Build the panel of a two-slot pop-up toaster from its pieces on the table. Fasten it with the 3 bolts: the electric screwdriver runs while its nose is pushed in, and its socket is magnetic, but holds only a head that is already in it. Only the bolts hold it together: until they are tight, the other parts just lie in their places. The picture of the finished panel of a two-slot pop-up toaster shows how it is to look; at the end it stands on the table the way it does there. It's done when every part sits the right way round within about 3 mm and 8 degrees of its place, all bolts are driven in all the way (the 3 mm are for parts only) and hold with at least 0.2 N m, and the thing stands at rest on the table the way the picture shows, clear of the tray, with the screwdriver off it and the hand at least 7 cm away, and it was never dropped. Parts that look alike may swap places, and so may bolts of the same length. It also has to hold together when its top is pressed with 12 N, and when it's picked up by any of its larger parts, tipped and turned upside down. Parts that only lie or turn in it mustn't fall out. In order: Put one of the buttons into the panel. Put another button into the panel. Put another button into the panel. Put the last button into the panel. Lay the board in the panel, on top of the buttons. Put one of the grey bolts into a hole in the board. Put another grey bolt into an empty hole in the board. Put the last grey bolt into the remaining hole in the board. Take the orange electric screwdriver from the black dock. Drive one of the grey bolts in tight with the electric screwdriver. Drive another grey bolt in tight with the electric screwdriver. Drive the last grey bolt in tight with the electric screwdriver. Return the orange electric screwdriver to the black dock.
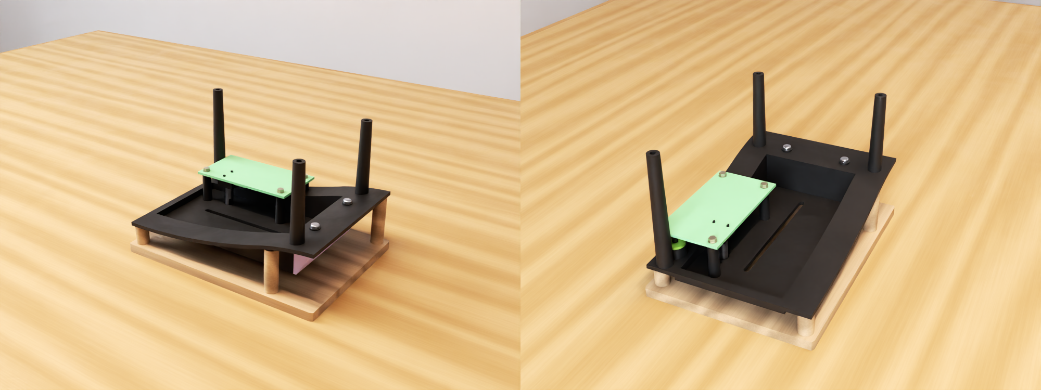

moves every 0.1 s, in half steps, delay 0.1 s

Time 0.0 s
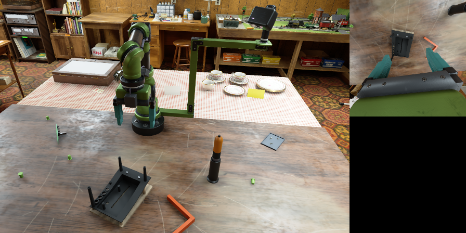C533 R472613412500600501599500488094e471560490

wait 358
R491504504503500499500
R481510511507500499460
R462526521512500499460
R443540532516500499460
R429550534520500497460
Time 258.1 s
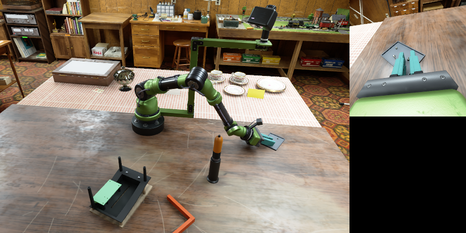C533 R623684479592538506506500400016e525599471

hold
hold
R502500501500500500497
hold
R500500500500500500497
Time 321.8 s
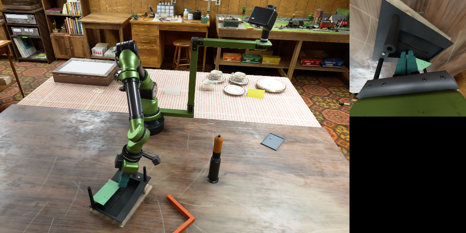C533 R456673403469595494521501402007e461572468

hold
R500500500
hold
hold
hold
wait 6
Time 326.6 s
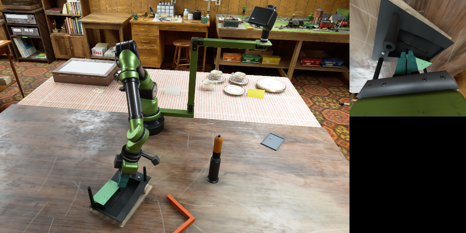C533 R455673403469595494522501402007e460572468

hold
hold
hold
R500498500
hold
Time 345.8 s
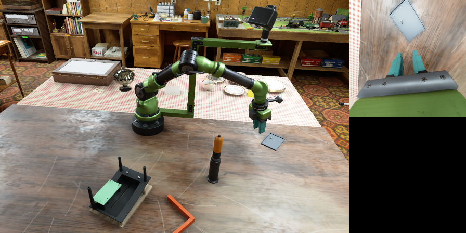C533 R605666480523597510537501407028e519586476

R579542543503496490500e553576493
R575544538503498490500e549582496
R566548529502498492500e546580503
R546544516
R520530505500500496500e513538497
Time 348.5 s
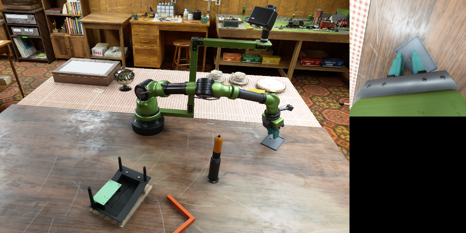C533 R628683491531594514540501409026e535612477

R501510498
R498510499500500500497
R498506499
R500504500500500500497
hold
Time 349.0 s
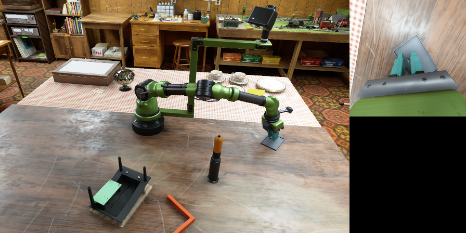C533 R628686490531594515541501409019e535613476

R500500500500500500497
hold
R500498500500500500497
hold
R500500500500500500497
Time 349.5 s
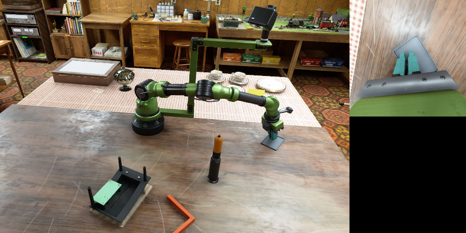C533 R629686490531594515541501409010e535613476

hold
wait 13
R500498500
R501492498
R494484495500496500500
R473478486500488500500
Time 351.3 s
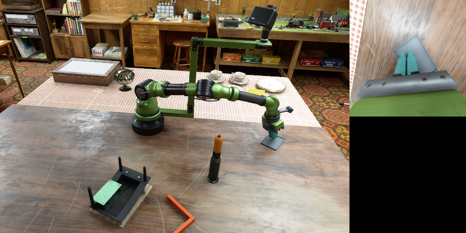C533 R628685490531594515541501409007e535613476

R452478476500480500500
R432484466500472500500
R420492464500466500500e437478439
R413498467500462500500
R413498469499462502500
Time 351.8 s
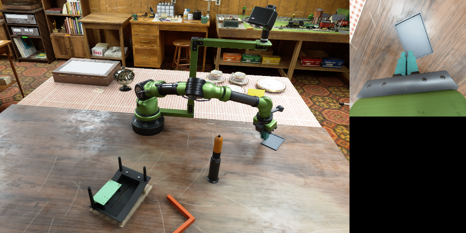C533 R612681482527594521561500421007e524606465

R411498468501462503500
R408496465501462503500e432490457
R410496461500464500500
R413500458500464500500
R414504461501462503500
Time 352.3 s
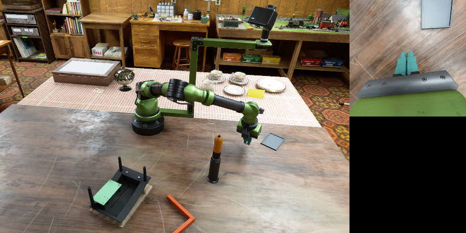C533 R589680473519594529584500446007e506602453

R415504464501462503500e445500476
R415504464499462502500
R415504464499464502500
R420508464500466500500
R433512468500472500500
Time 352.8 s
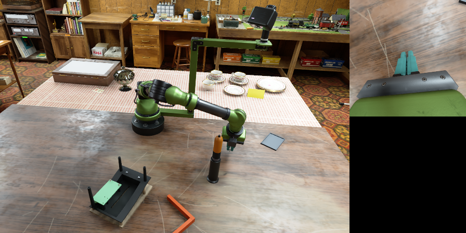C533 R566681462507594533597500477007e490601447

R460516482501484503500e478510491
R485514495501492503500
R496508500
hold
hold
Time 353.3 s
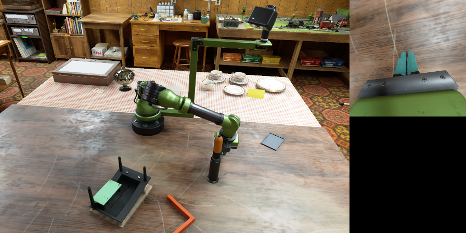C533 R559684459503594535599501489007e485602445

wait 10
R500502500
R500504500
R498506499498500499500
R499508497499500497500
R499508497
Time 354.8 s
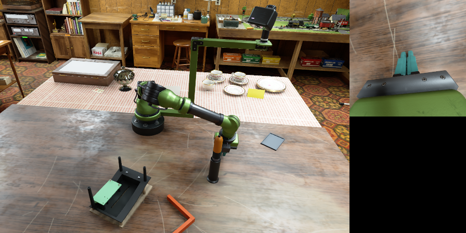C533 R558685459503594534599501489007e485602445

R500506500
R499504502
R499504502
R498504499
hold
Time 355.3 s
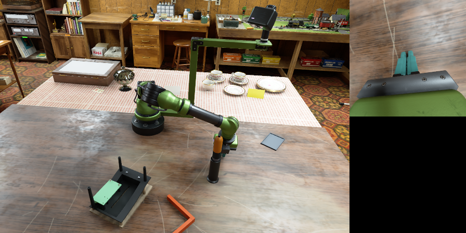C533 R558686459504594534599500489007e484603445

hold
hold
hold
R500500500500500500507
hold
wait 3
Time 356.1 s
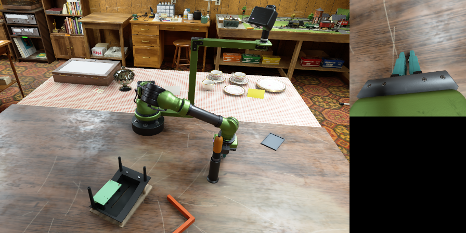C533 R558686459504594534599500489014e484603445

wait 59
R500494500
R500488500500500500514
R500480500493500501500
R498478499483502503500
R498482499473502504500
R500492500468502506500
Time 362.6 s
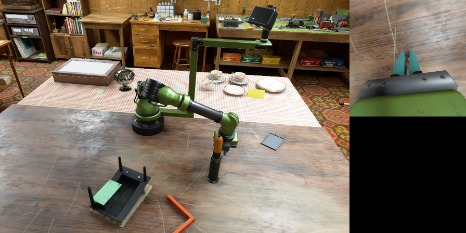C533 R558683459503596529599500488014e484598447

R499498502466502505500
R499502502466500505500e523466530
R498508499478500504500
R500514500
R499512502
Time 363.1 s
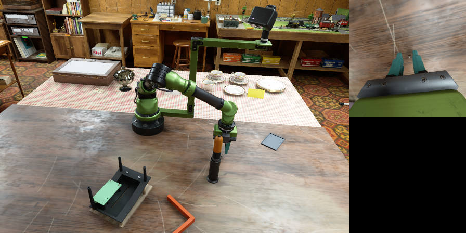C533 R558682459499600501599501487028e490589454

R499506502500500500500
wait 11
R500500500500500500497
R501502498500500500496
R503504499500498500508
R502506501
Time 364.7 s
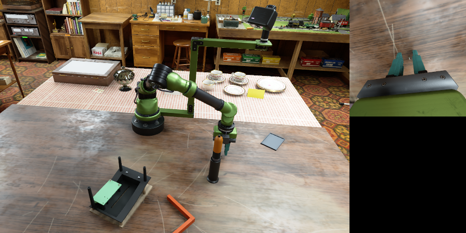C533 R558684459499600500599501487028e490589454

R502508501501498498500
R502510501501498498497
R502510501
R502508501
R500508500
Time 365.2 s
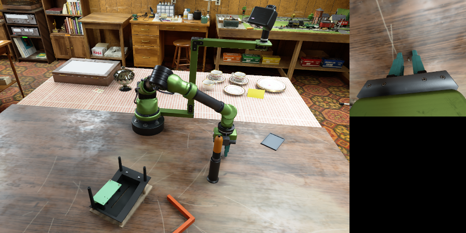C533 R558686459500600501599500488026e491591453

R500508500
R499506502500500500497
hold
R500502500500500500497
hold
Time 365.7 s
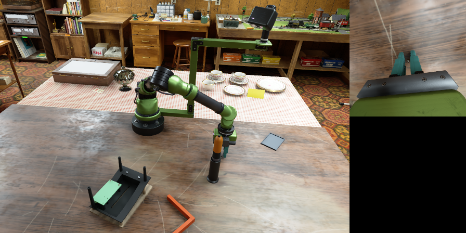C533 R558688459500600500599500488017e491591453

R500500500500500500497
hold
R500500500500500500497
hold
R500500500500500500497
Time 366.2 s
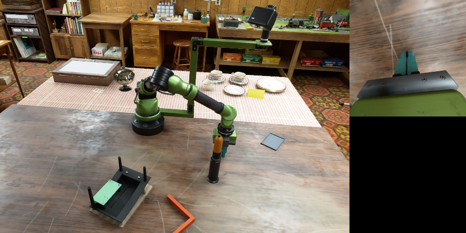C533 R558688459500600500599500488007e491591453

hold
hold
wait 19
R500494500
R498482499
R498456499
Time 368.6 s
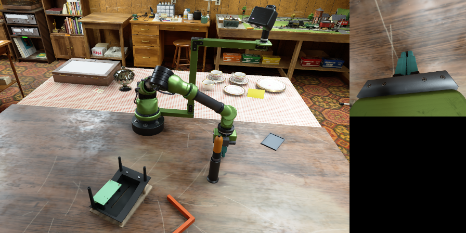C533 R558687459500600500599500488006e491591453

R497430496502496501500
R491410491504490500500e463464519
R482402486507484499500
R470406480509478500500
R463416475513470502500e453480512
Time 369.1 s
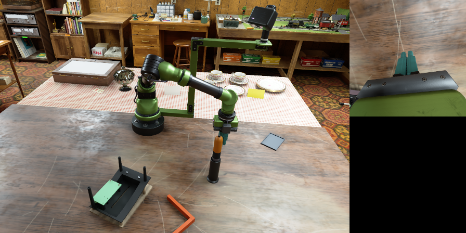C533 R555666457500600504600500497006e484583458

R459432475515466501500
R456444476514466503500
R454454472514466503500
R452462471515466505500
R449468472515466505500
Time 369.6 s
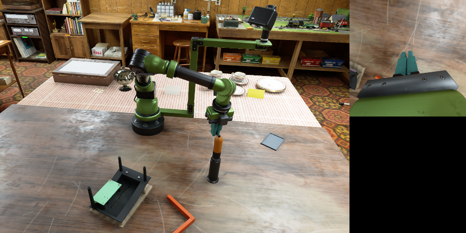C533 R544649450496598517596500527006e473579460

R449470472514466507500
R448476469516466508500e496506494
R449482467515466510500
R447484467514466512500
R445482467514466512500
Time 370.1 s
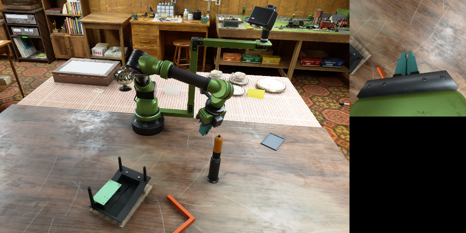C533 R530642441482595527583500555006e471579459

R441484466514468512500
R438488464513468513500
R436492463514468516500
R435492460514468516500
R435494460513468518500
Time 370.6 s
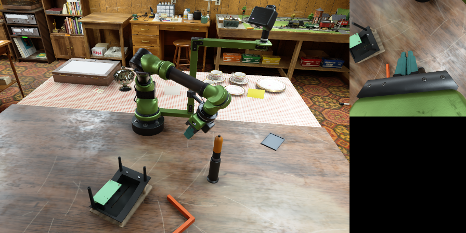C533 R514639431462587531564500577006e474578460

R431498458512468520500
R426502456512470520500
R422504451511472522500
R420510450511472523500e505512489
R418514449510474525500
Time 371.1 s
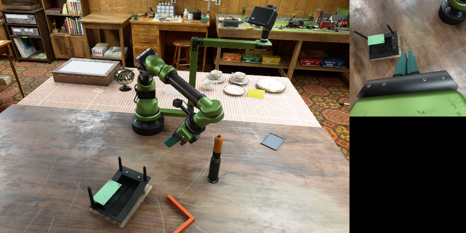C533 R495639419440575527541500591006e479579461

R418516449509476527500
R420516450507478526500
R417522451507482526500
R416526449505484525500
R421528449504486527500e489536470
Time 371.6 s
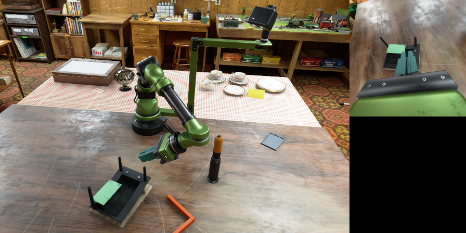C533 R473644406419556519523500597006e480583456

R424530450504488527500
R424534450503492524500
R426538451503494524500
R427546454503496524500
R432556457503496521500
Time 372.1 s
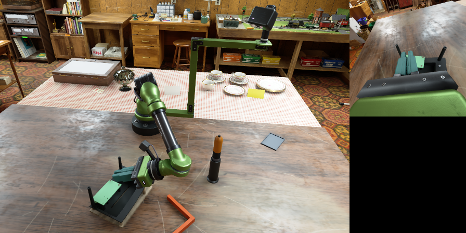C533 R452653392407535514515500599006e478595448

R447564464501496516500
R463564475501498512500
R482548486e493548483
R496528496
R500512500
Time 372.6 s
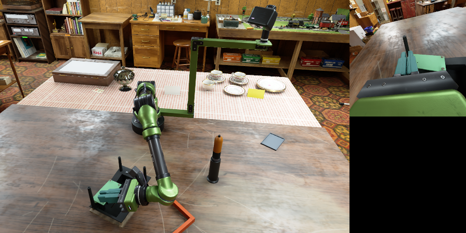C533 R442667385404524513513500599006e477612440

hold
hold
hold
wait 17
R499502502
R499504502
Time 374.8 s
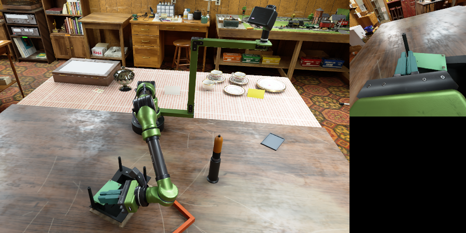C533 R442668385404524513513501599006e477613440

R500506500
R500506500
R498502499
R498500499
hold
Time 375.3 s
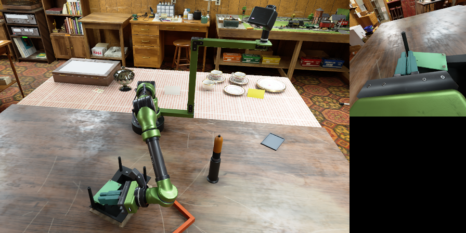C533 R442669385404524513513501599006e476613440

R500502500
hold
R500500500
hold
hold
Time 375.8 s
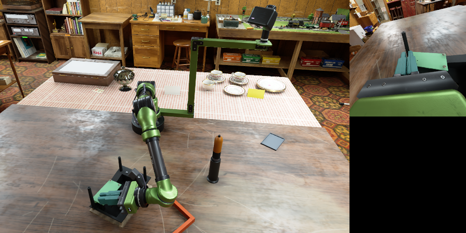C533 R442669385404524513513501599006e476614440

hold
hold
hold
hold
hold
